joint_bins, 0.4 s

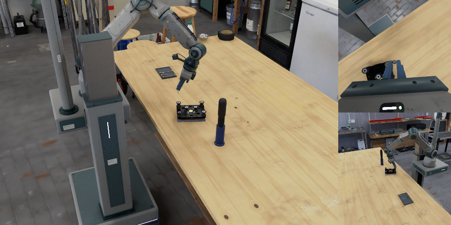R joints 80 44 -42 102 32 73 163, -67 -408 128, 24 33 -91, 86 -51 4, 11. Torso joints 496. Base. Camera -1564 210 1006, 79 -30 -54, -36 -93 -1

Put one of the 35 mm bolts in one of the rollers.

142 150 129 110 125 144 128 0 128 128 128 128
